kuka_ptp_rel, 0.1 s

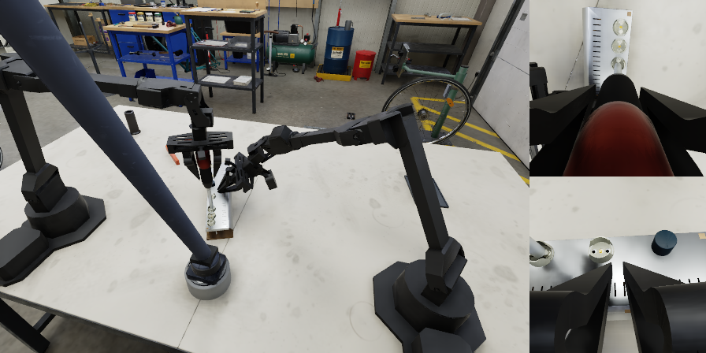R joints 58 34 86 54 45 91, 256 69 52, -26 65 -71, 92 38 1, 8. L joints 72 12 87 1 81 95, 183 71 162, -1 -1 -100, -39 92 -1, 35. Camera -310 -211 571, 77 20 -60, 26 -97 1

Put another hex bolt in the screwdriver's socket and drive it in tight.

R: GRIP(8.3)
L: PTP_REL {A1 -0.16, A2 -0.03, A3 0.01, A4 -0.21, A5 0.10, A6 -0.08}
L: GRIP(23.5)
